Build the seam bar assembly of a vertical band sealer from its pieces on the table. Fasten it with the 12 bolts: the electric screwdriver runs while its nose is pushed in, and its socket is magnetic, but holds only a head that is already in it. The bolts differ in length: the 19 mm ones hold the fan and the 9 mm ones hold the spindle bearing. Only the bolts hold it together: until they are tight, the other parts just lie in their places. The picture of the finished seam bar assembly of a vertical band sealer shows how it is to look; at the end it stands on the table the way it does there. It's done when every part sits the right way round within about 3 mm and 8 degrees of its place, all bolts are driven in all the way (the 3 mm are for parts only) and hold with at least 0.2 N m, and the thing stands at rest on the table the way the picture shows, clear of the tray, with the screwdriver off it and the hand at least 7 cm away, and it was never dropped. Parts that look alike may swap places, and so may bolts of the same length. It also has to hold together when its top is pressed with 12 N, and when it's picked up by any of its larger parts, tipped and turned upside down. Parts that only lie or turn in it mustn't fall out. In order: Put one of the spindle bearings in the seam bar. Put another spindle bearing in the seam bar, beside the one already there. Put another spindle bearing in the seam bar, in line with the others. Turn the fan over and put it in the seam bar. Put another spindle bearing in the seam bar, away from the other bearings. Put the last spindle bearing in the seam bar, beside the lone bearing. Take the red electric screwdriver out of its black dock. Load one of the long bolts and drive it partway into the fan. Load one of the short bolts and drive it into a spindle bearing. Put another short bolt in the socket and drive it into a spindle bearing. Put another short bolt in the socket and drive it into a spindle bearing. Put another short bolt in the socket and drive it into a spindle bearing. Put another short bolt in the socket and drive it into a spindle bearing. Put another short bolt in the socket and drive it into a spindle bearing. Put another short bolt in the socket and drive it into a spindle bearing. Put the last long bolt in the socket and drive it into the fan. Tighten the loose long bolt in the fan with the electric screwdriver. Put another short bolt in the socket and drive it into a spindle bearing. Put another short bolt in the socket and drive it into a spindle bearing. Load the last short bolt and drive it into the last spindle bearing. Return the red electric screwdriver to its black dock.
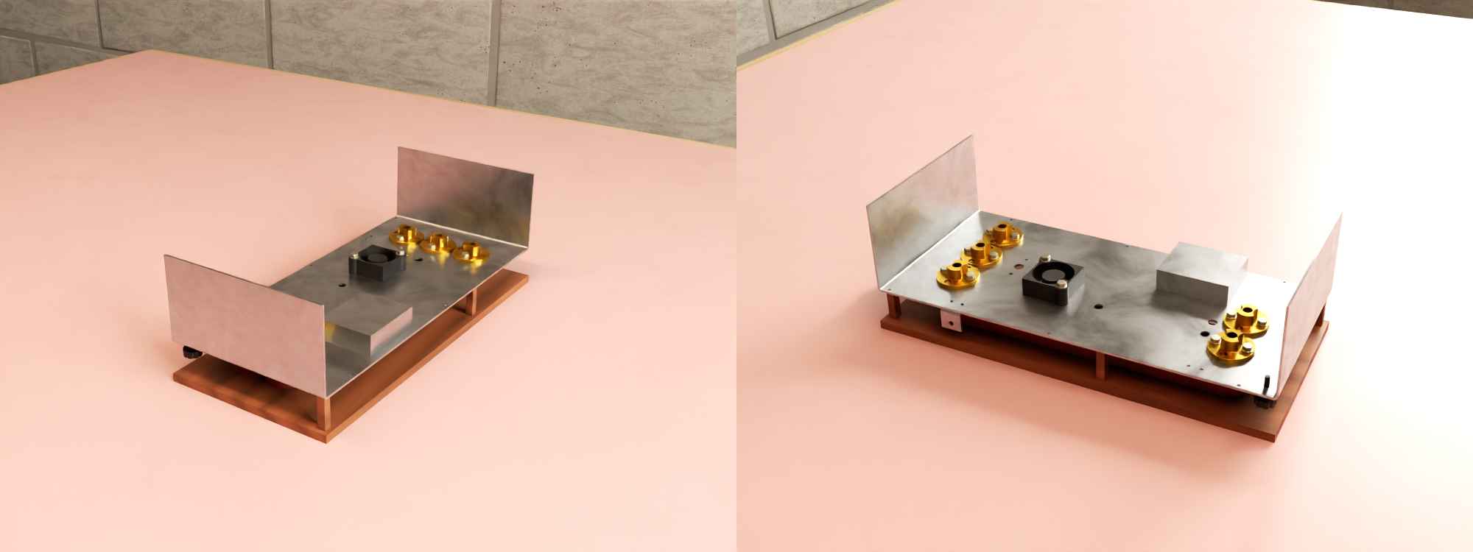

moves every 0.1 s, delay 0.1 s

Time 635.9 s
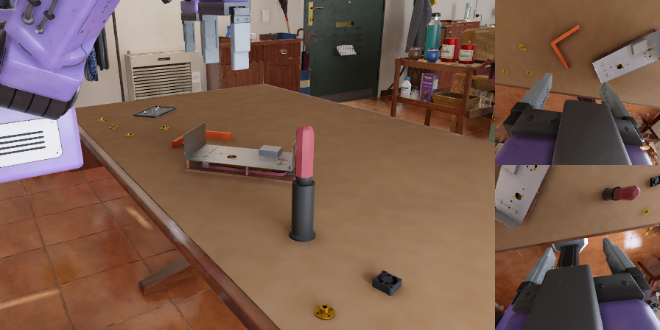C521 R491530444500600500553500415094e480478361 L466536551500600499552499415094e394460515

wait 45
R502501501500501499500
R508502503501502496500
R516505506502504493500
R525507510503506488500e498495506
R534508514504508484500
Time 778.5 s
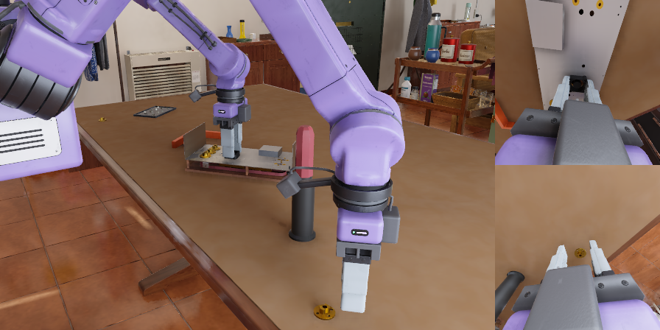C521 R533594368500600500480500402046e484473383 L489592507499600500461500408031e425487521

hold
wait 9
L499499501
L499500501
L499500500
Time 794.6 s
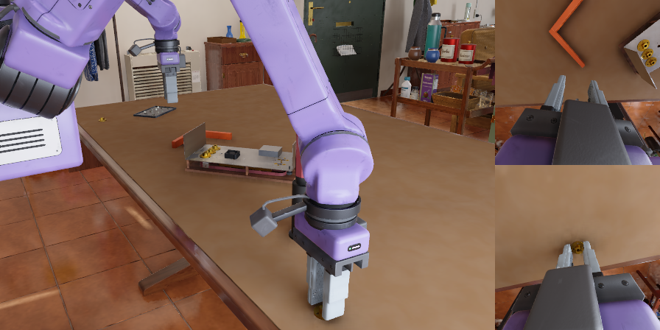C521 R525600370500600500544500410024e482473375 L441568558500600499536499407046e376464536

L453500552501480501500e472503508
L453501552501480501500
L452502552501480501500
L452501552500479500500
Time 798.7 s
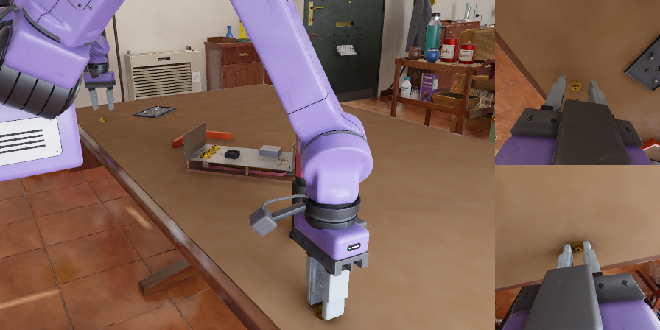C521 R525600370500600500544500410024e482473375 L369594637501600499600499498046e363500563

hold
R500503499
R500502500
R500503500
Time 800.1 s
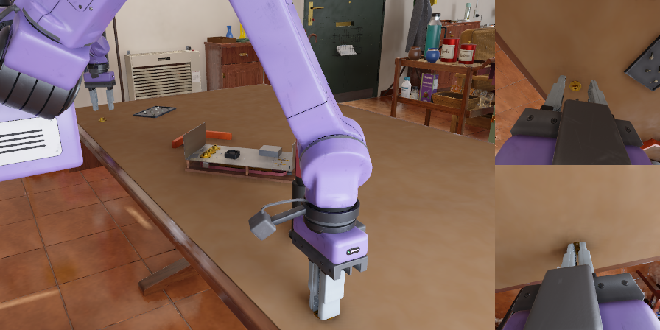C521 R525601369500600500544500410010e483474375 L369594637501600499600499498046e363500563

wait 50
R500499500
R500497500
R500493499
R500489499
R499482500500499500500
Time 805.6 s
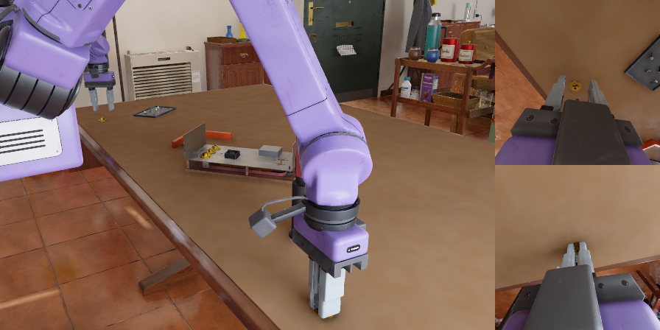C521 R525600369500600500544500410010e482473375 L369594637501600499600499498046e363500563

R499475500
R500465500500497500500
R501457501500496500500
R503449503500494500500
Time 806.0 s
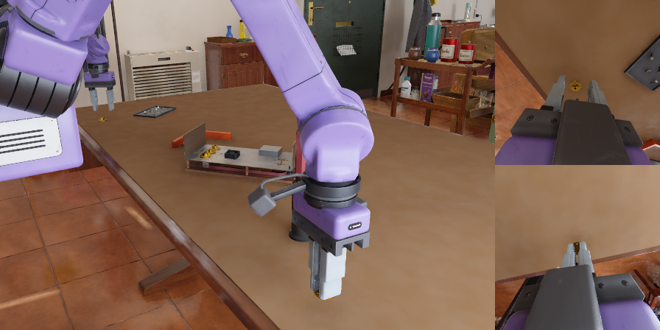C521 R525590369500600500546500411010e475467375 L369594637501600499600499498046e363500563

R504447506500493501500e471478514
R509452514500492501500e479482525
R515461524500492501500
R523474536500491500500
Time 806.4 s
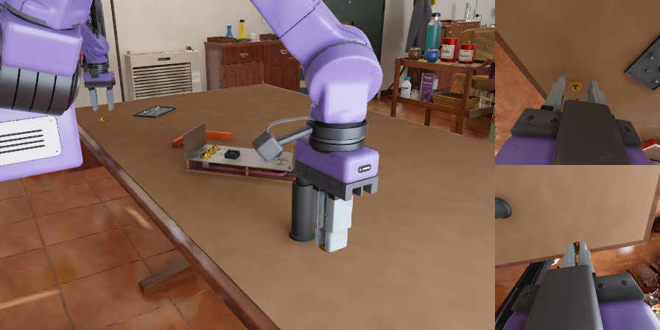C521 R528574373500600500553500415010e467461381 L369594637501600499600499498046e363500563

R529486544500492500500e511504524
R534495550500492500500
R536499554501492500500
R535500557501491500500
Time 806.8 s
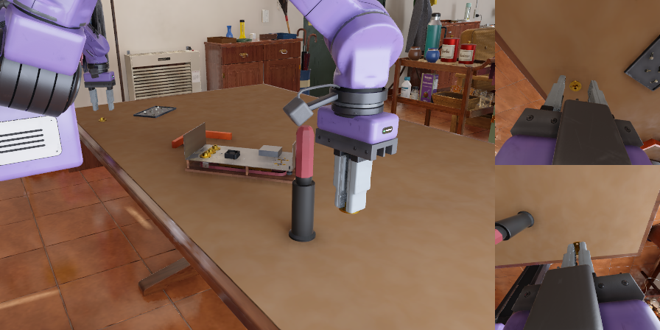C521 R538570388499600499561500421010e472463389 L369594637501600499600499498046e363500563

R532501558501491500500
R526501559501492499500
R520500560500492499500
R514499563500492499500
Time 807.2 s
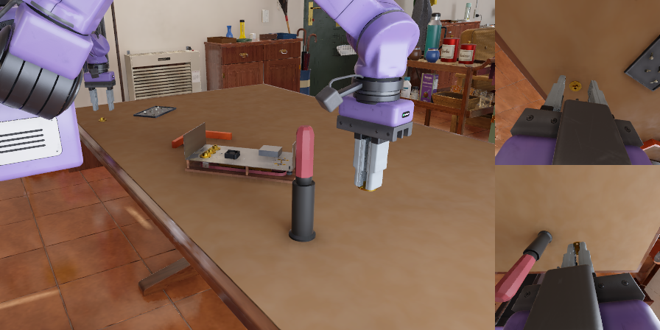C521 R547570407499600500568500427010e478468397 L369594637501600499600499498046e363500563

R510499565500492500500
R507500567501492500500
R505501567501491500500
R502501566501491500500
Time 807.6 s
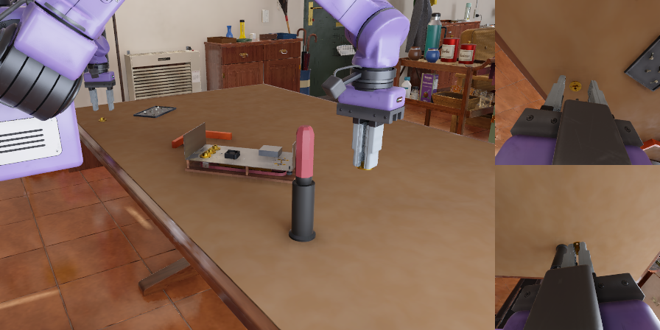C521 R550570429499600499575500434010e481473407 L369594637501600499600499498046e363500563

R498500565501491500500
R493498564501492500500
R488498564501492499500
R483498562500492499500
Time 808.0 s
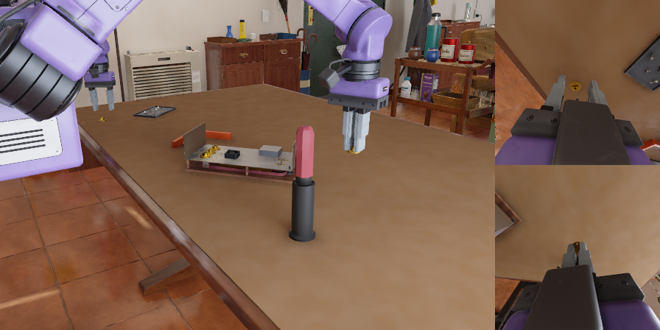C521 R549570450499600500581500441010e481477417 L369594637501600499600499498046e363500563

R479498561500492500500
R475499560500492500500
R472499558501492500500
R466501555501491500500
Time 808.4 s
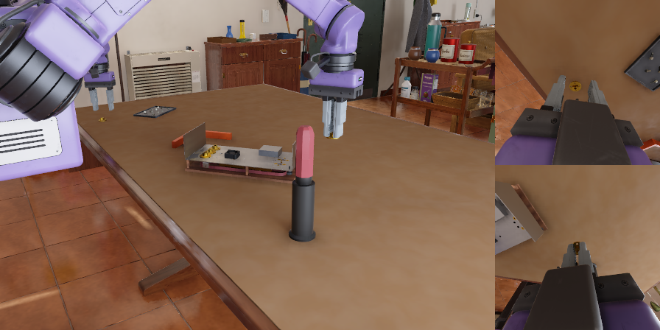C521 R541569470500600499586500449010e478480426 L369594637501600499600499498046e363500563

R461502551501492500500
R457504546500492500500
R455506540500492500500e485499514
R460514531500491500500
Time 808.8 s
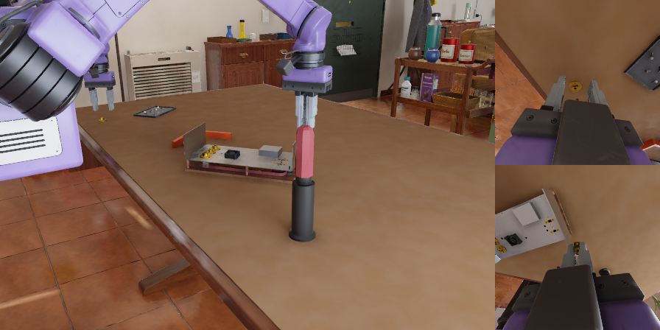C521 R528571486500600500590500457010e472481433 L369594637501600499600499498046e363500563

R467522523500492501500e498505506
R479532514500493501500
R488538508500494501500e510516505
R495537504501495500500e513517503
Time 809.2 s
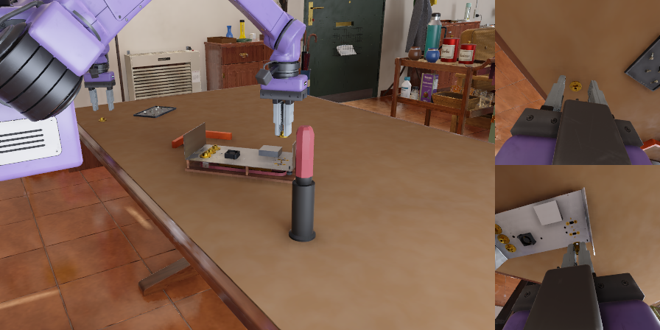C521 R519579492499600499594500465010e472484435 L369594637501600499600499498046e363500563

R498532503
R500525502
R500518501
R500512500
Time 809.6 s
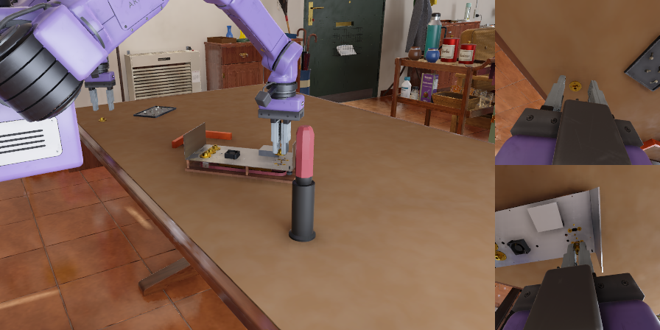C521 R519589493499600500595501468010e475489436 L369594637501600499600499498046e363500563

R500508499
R500504499
hold
hold
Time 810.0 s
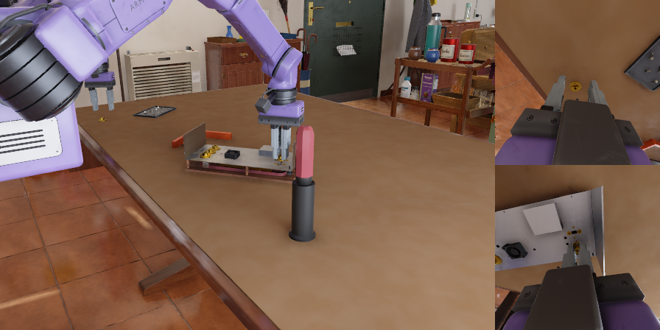C521 R519591493500600500595500467010e476489437 L369594637501600499600499498046e363500563

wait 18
R500501500
R499503499
R499505499
R498507499
R499507499
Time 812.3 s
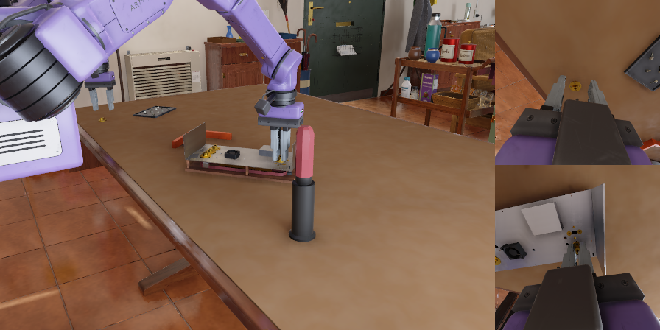C521 R518592492500600500595500467010e476490437 L369594637501600499600499498046e363500563

R500506500
R500505500
R500504500
R500503500
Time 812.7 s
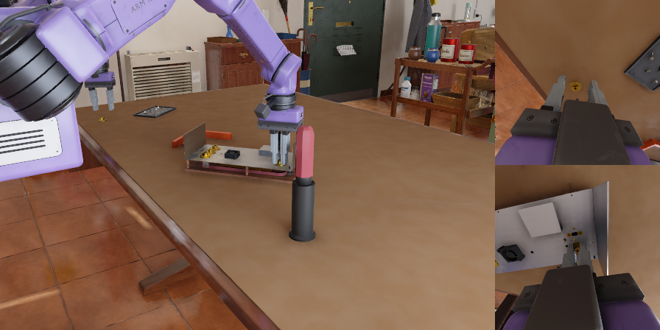C521 R518594492500600500595500467010e476491437 L369594637501600499600499498046e363500563

R500500500
hold
hold
hold
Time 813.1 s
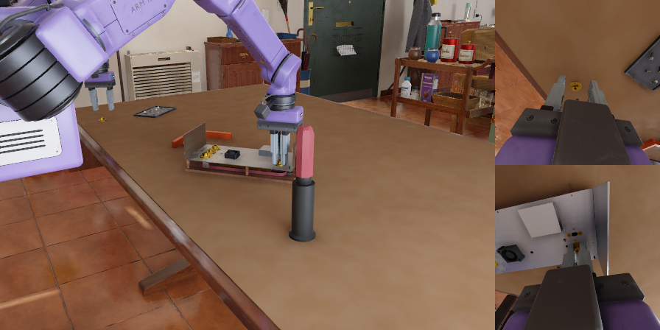C521 R518594492500600500595500467010e476491437 L369594637501600499600499498046e363500563

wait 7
R500500500500499500514
R500500500500499500509
hold
hold
